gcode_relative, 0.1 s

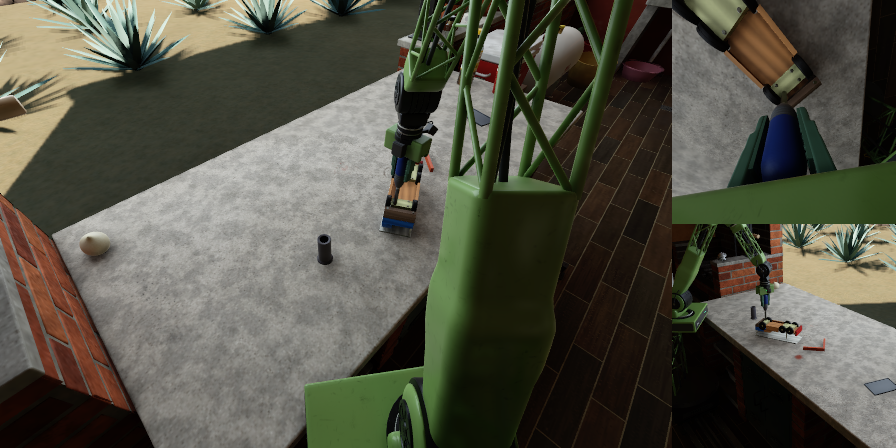R 655 -91 196, -1 0 -100, -79 -61 1, 33. Base. Head -8 48. Camera 17 184 740, 66 -9 -74, -14 -99 0

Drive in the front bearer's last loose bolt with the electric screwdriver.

G91 G1 X0.0 Y0.0 Z0.0 A0.0 B0.0 C0.0 S0.0
